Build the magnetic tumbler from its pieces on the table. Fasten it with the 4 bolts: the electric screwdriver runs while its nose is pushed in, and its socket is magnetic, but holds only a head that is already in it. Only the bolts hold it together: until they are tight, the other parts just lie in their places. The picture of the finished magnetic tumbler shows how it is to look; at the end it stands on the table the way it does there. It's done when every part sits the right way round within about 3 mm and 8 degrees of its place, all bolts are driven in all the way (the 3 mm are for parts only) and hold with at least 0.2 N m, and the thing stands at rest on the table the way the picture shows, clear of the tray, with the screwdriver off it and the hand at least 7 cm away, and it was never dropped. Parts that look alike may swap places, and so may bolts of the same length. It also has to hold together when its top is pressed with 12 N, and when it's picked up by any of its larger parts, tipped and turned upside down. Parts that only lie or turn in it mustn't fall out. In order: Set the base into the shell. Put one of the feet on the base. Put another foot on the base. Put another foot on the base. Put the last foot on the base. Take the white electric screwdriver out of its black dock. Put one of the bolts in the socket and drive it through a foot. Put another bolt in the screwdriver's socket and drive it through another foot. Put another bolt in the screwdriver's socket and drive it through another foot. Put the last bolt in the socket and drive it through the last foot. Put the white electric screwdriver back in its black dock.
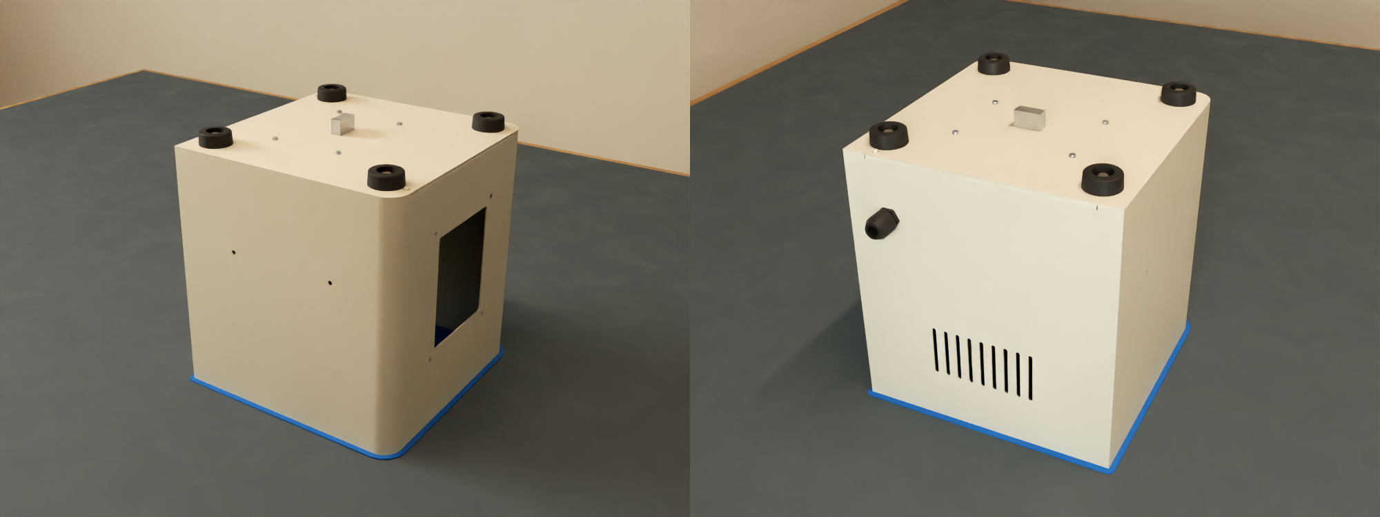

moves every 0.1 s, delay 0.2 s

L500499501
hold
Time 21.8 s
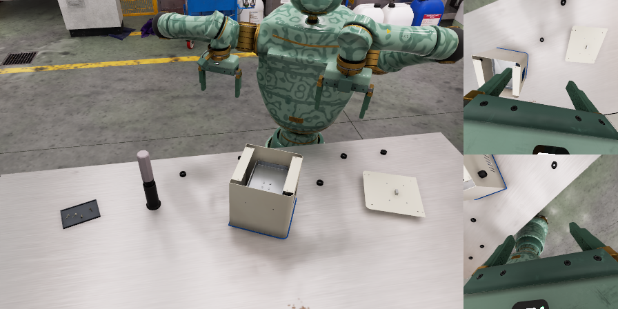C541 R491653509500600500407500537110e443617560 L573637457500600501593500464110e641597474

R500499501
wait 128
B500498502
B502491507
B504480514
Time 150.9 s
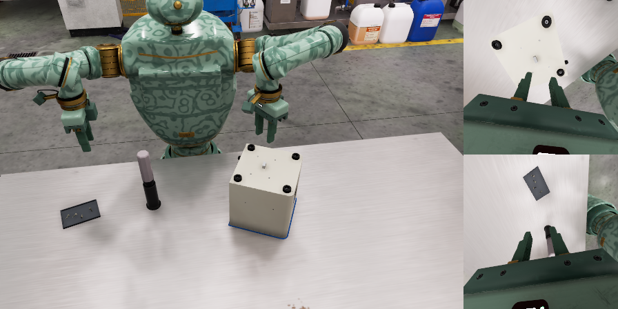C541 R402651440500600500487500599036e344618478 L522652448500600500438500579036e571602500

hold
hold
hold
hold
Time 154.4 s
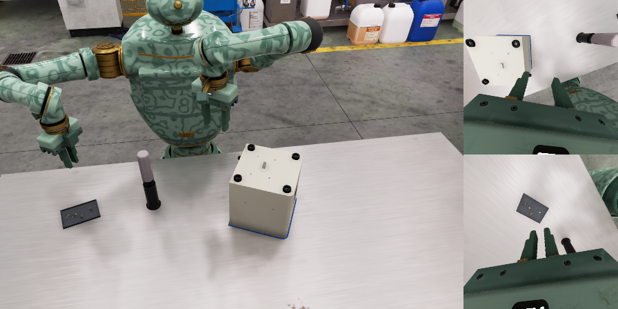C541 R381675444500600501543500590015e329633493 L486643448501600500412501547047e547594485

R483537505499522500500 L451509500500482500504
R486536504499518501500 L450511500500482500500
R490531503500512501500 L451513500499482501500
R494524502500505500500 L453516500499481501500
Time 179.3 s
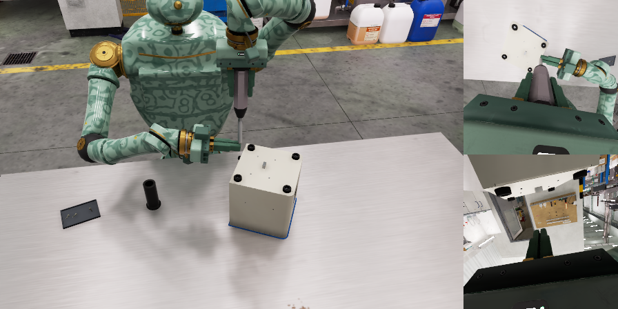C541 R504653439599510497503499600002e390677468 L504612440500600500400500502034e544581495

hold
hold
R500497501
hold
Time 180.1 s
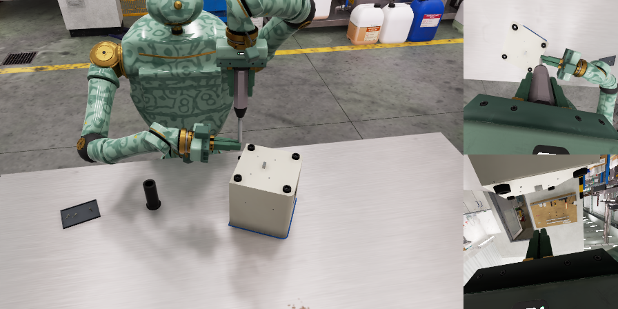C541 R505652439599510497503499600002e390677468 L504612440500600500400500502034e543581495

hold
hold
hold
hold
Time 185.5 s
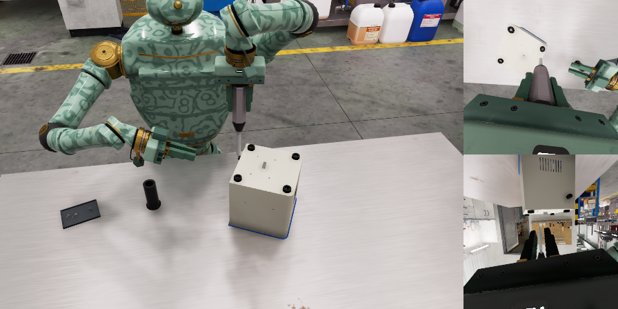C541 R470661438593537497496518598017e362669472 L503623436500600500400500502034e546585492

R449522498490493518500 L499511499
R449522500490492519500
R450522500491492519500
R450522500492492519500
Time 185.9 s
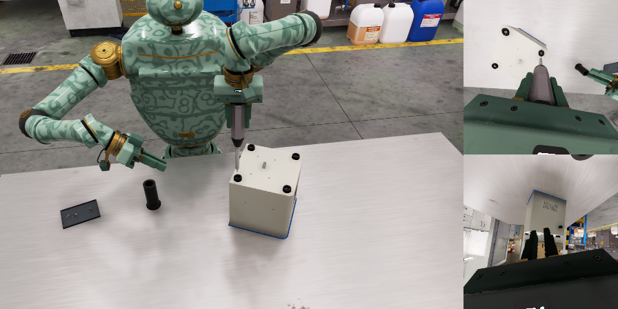C541 R449671437581559498481530593014e348660477 L503632434500600500400500502034e548591488

R451523499492491519500
R451524498493490519500
R450524498493489519500
R449525498494489519503
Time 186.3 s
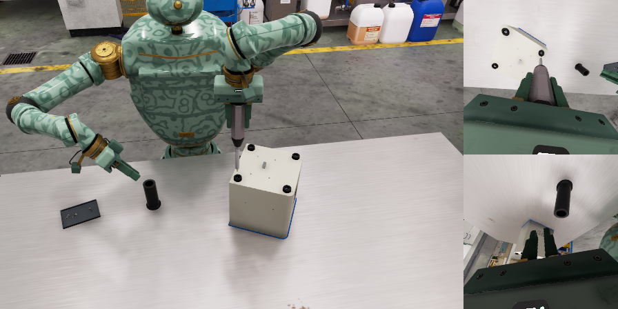C541 R428680437562578498461534586014e339652483 L503632434500600500400500502034e548591488

R449526498495489518500
R450526498495489518500
R451526498496489519500
R451527498497488519503
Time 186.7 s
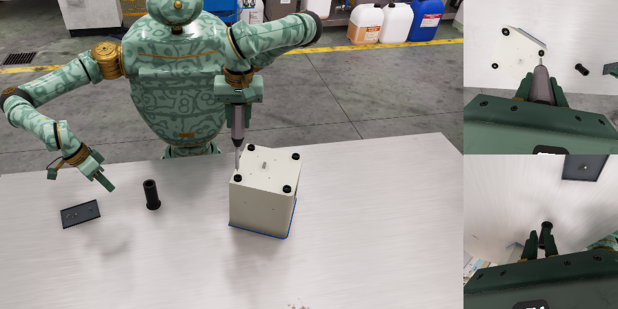C541 R407691436541591499440528575014e334648487 L503632434500600500400500502034e548591488

R451527497497488519503
R454528498498488518495
R459529499499490516500
R465529500499492513500
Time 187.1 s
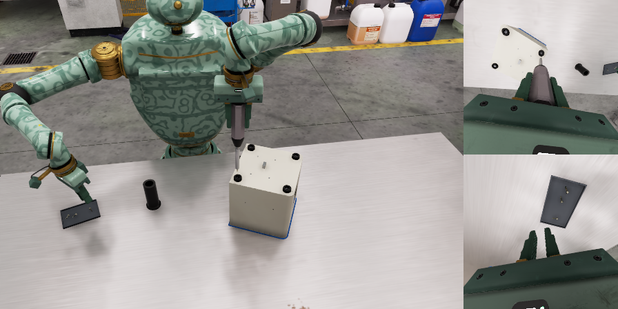C541 R386703435515599499422512562017e331645491 L503632434500600500400500502034e548591488

R475526501500496508500
R486520500
R494511500
hold
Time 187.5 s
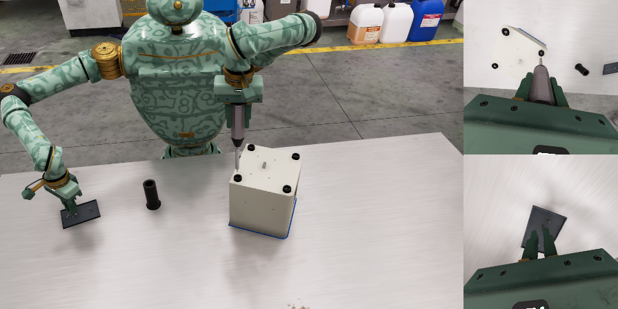C541 R374715435500600500416500554012e330647492 L503632434500600500400500502034e548591488

R500500501
hold
hold
R500499501
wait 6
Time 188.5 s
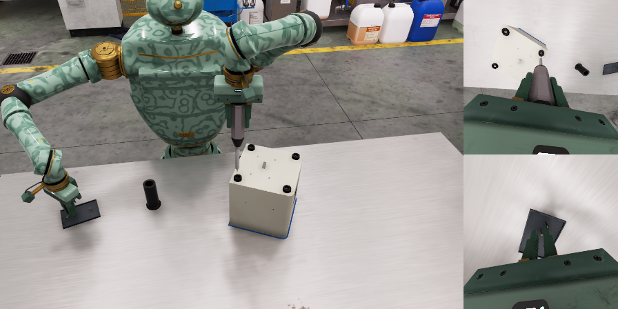C541 R373717435500600500416500554012e330648492 L503632434500600500400500502034e548591488

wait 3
L500498500
L501498495
L501498490
L501499490
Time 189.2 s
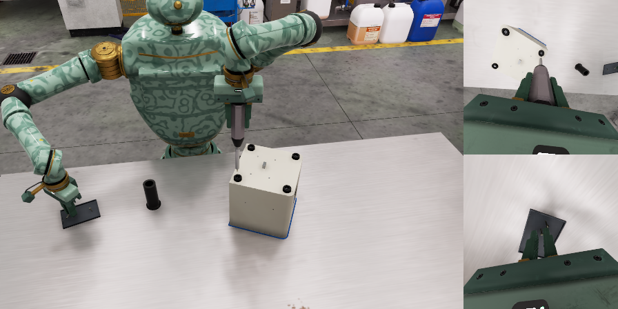C541 R373717435500600500416500554012e330648492 L503632434500600500400500502034e548591488

L501500494
L500501498
L500502501
L500501501
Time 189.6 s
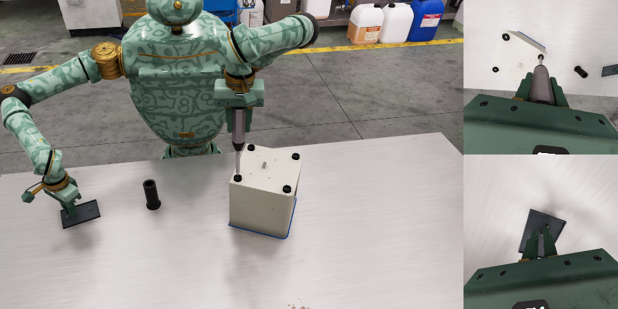C541 R373717435500600500416500554012e330648492 L503632430500600500400500502034e546591486

hold
hold
hold
hold
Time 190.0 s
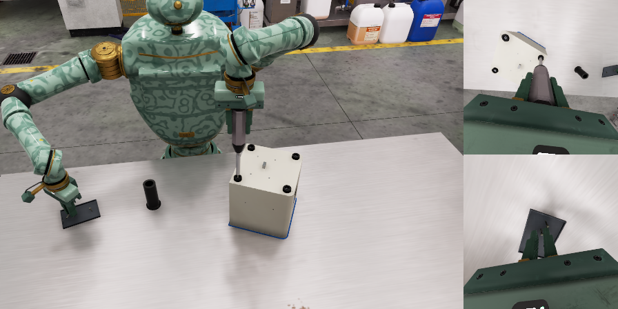C541 R373717435500600500416500554012e330648492 L503633430500600500400500502034e546592486

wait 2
L500500501
L499503501
L499504501
L500504501
L500504502
L500505502
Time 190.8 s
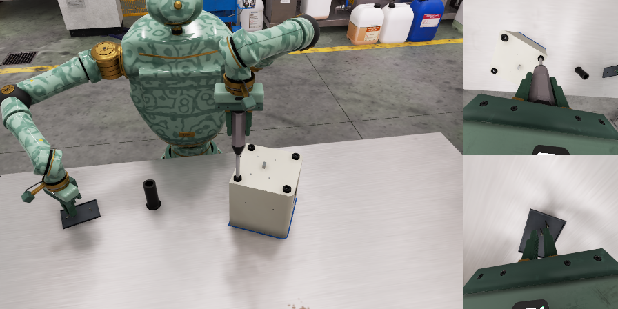C541 R373717435500600500416500554012e330648492 L503635430500600500400500502034e546593486

hold
hold
L501504500
L501504500
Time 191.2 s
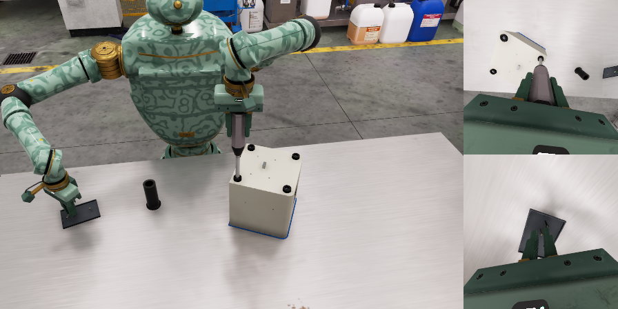C541 R373717435500600500416500554012e330648492 L503636430500600500400500502034e547593486

hold
L500503501
hold
hold
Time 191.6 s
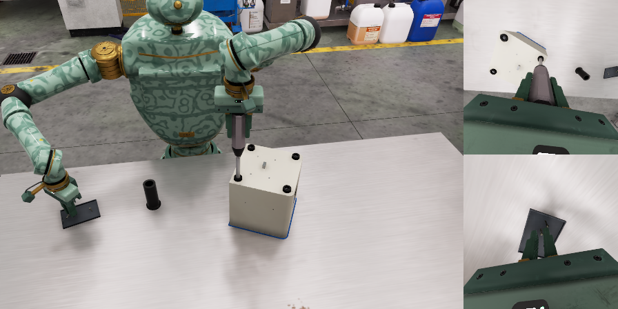C541 R373717435500600500416500554012e330648492 L503637430500600500400500502034e547593486

hold
hold
hold
hold
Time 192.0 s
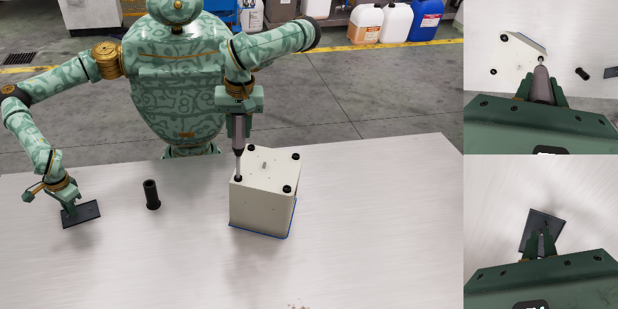C541 R373717435500600500416500554012e330648492 L503636430500600500400500502034e547593486

L500503501
L500504501
hold
L499503501
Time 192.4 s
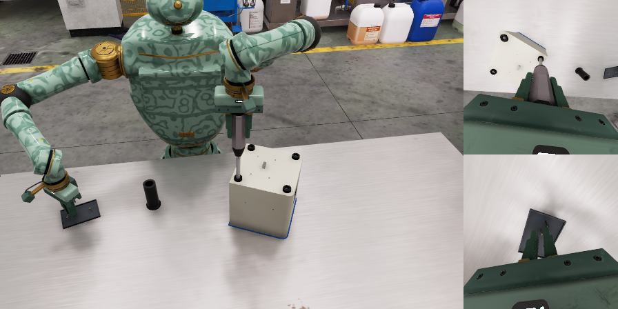C541 R373717435500600500416500554012e330648492 L503637430500600500400500502034e547594486

L499504501
hold
hold
L500503501
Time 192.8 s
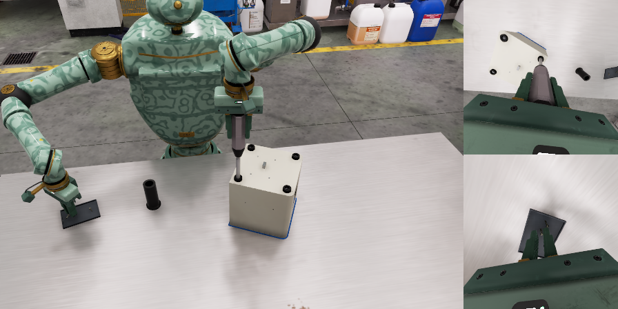C541 R373717435500600500416500554012e330648492 L503637430501600499400501502034e547594486

hold
hold
hold
L500503501
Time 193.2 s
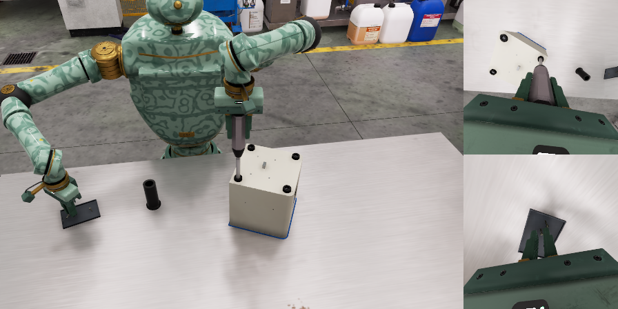C541 R373717435500600500416500554012e330648492 L503637430501600499400501502034e548594486

hold
hold
L500504501
hold
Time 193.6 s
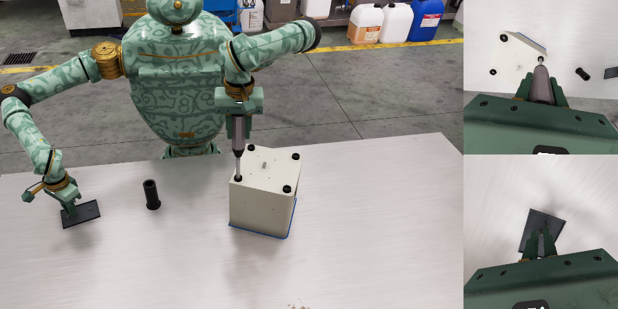C541 R373717435500600500416500554012e330648492 L503637430501600499400501502034e548594486

hold
L500504501
hold
hold
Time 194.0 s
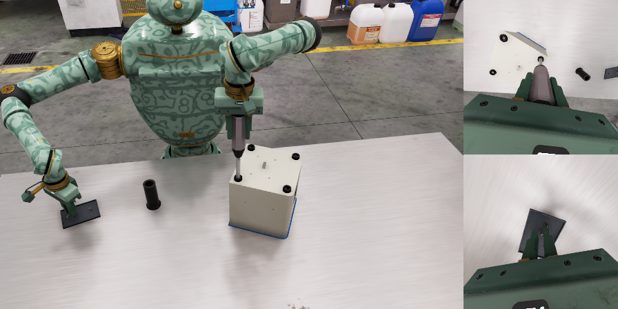C541 R373717435500600500416500554012e330648492 L503638430501600499400501502034e548594485

hold
hold
hold
L500504501
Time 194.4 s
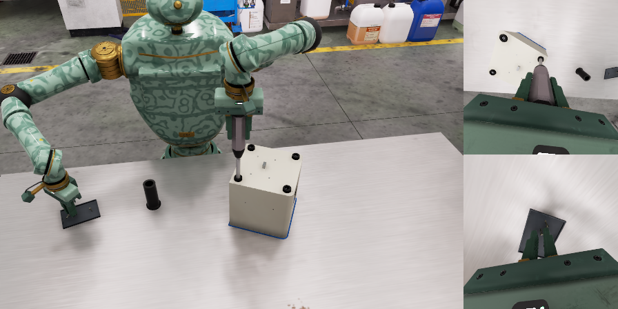C541 R373717435500600500416500554012e330648492 L503638430501600499400501502034e548594485

hold
hold
L499504501
hold
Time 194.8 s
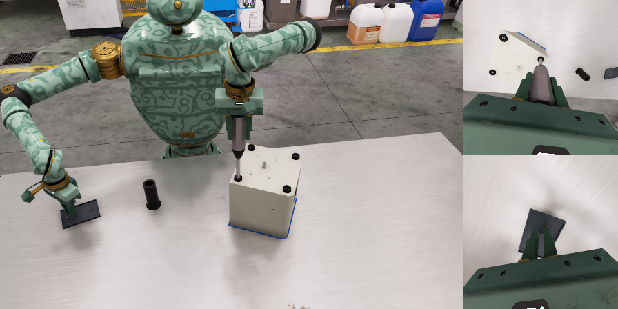C541 R373717435500600500416500554012e330648492 L503638430500600499400500501034e548594485

hold
hold
L500504501
hold
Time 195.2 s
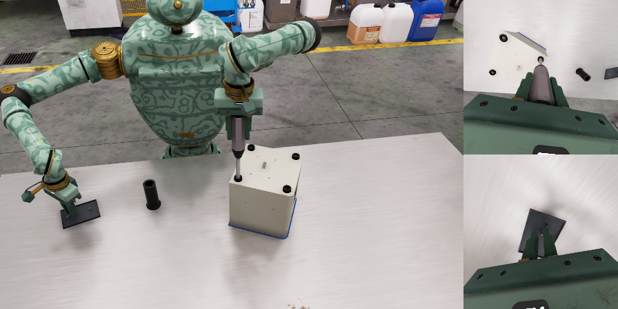C541 R373717435500600500416500554012e330648492 L503638430501600499400501502034e548594485

R501500501
R502502503
R502503504
R502503504
R502503504
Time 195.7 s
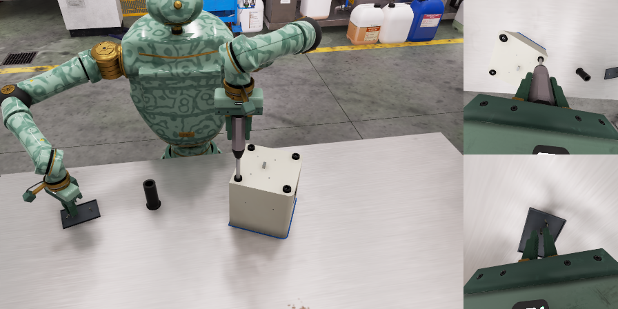C541 R373717436500600500416500554012e330648492 L503638430501600499400501502034e548594485

R503502504
R503502504
R502503504
R501503502
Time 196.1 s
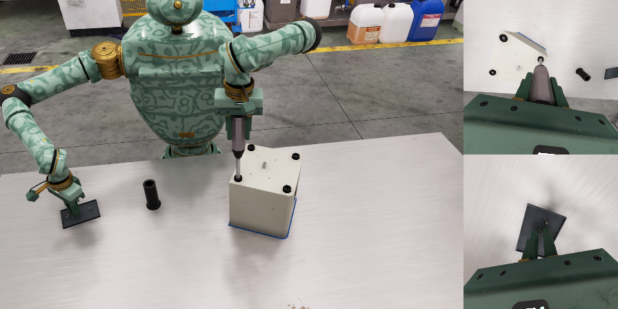C541 R374719438500600500416500554012e330648493 L503638430501600499400501502034e548594485

R500503501
R500503500
R500503500
R501503500
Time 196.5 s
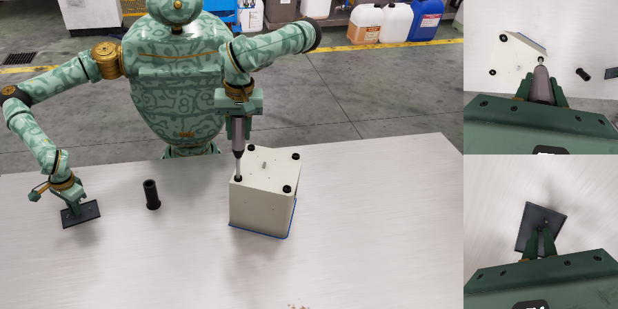C541 R375720438500600500416500554012e330649493 L503638430501600499400501502034e548594485

R501503500
R501503500
R500503500
R500500500
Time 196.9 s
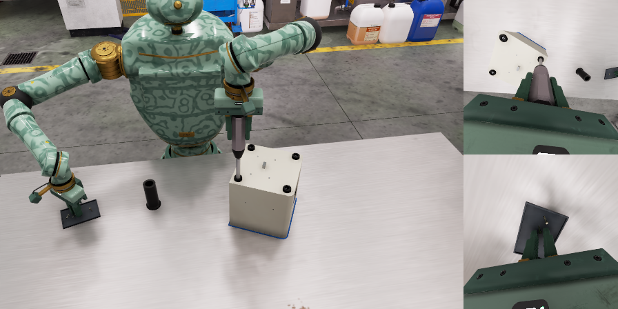C541 R375722438500600500416500554012e330649493 L503638430501600499400501502034e548594485

hold
hold
hold
hold
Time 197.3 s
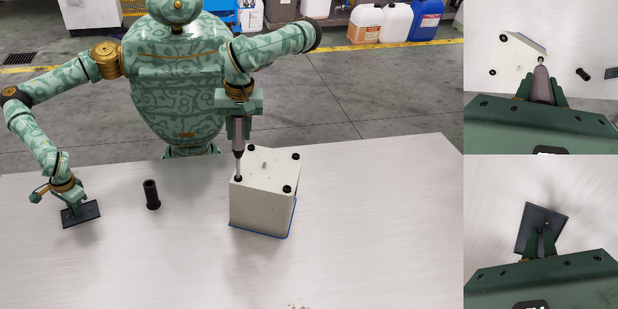C541 R375722438500600500416500554012e330649493 L503638430501600499400501502034e548594485

hold
R500500499500500500495
L500505500
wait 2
R502500501500499500497
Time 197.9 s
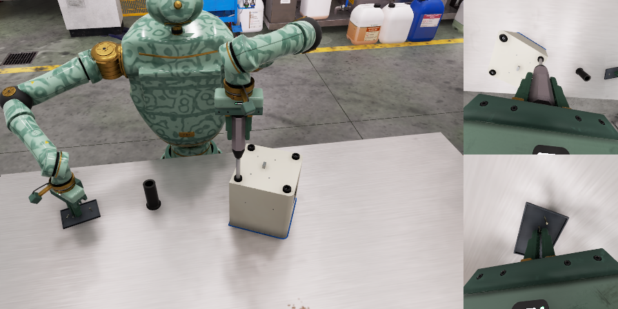C541 R375722438500600500416500554007e330650493 L503638430501600499400501502034e548594485

R507500502
R511500504500500500500
R508500503
R502500501500500500504 L500504501
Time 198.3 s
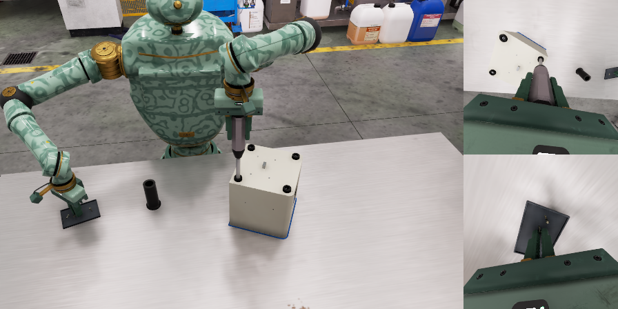C541 R377722439500600500415500553006e331650492 L503638430501600500400501502034e548594485

R500500500
hold
hold
R499500497
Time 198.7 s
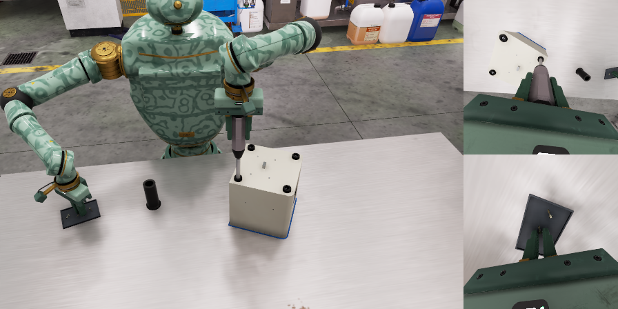C541 R378722439500600500416500554010e331650492 L503638430501600499400501502034e548594485

R495500490
R492500486 L500505500
R495501491
R498502497500500500490
hold
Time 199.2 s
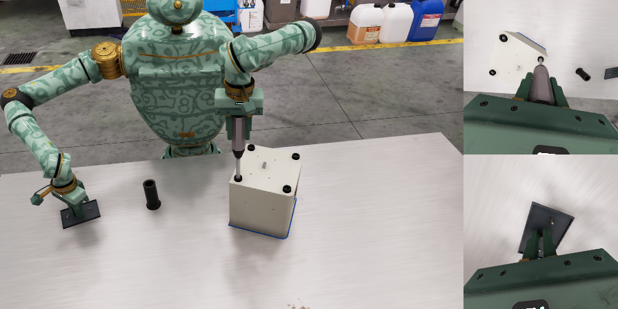C541 R376722436500600500416500554010e332650491 L503638430500600499400501502034e548594485

hold
hold
hold
hold
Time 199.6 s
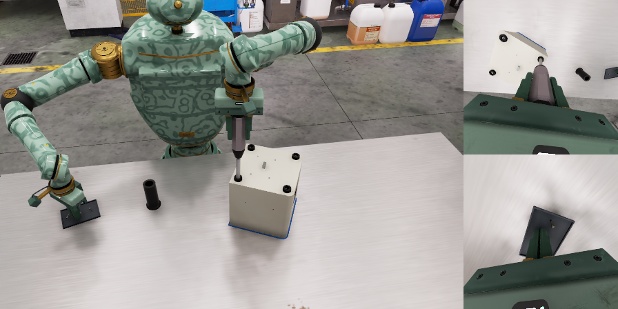C541 R376722435500600500416500554002e332650491 L503638430500600499400500502034e548594485

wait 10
L499504501
hold
hold
L500504500
hold
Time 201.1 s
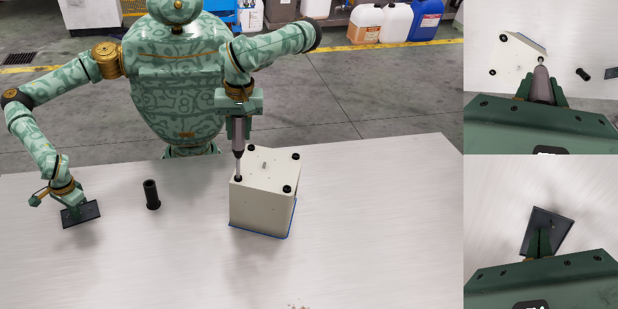C541 R376722435500600500416500554002e332650491 L503638430501600499400501502034e548594485

hold
hold
L500505501
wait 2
L499505500
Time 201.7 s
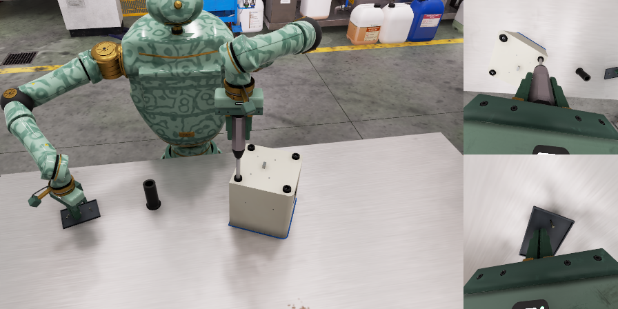C541 R376722435500600500416500554002e332650491 L503638430500600499400500502034e548594485

hold
hold
hold
hold
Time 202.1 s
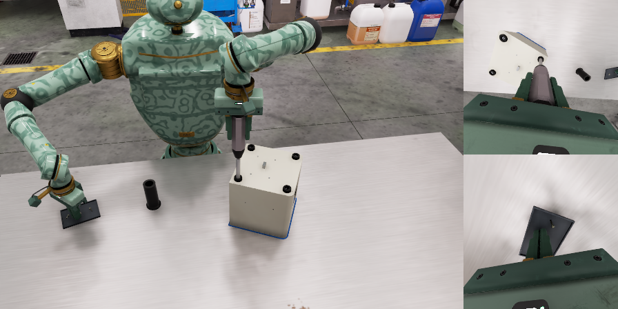C541 R376722435500600500416500554002e332650491 L503638430501600499400501502034e548594485

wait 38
L500504500
L500502500
L499500500
L499499501
L499499501
